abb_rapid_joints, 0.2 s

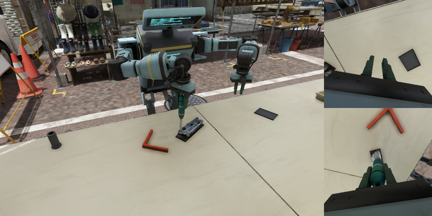R joints 123 21 -82 81 91 -99 121, 568 -94 958, 0 0 -100, -87 -49 0, 31. L joints 126 67 -97 116 92 -88 -157, 454 335 892, 1 0 -100, 43 90 0, 24. Torso joints 367. Base. Camera 1265 -419 1413, -81 26 -52, 32 95 -3
T_ROB_R: MoveAbsJ [122.5,20.8,-81.9,81.1,91.0,-99.2,121.2], vmax, fine, tool0;
T_ROB_R: g_MoveTo 30.9;
T_ROB_L: MoveAbsJ [126.5,66.8,-97.4,115.9,91.6,-87.6,-156.8], vmax, fine, tool0;
T_ROB_L: g_MoveTo 23.9;
Set_torso [366.9];
Set_base [0.0,0.0,0.0];

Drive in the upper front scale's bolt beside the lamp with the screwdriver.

T_ROB_R: MoveAbsJ [122.2,20.8,-81.9,80.9,91.1,-99.1,121.0], vmax, fine, tool0;
T_ROB_R: g_MoveTo 0.5;
Set_base [0.0,-0.2,0.0];
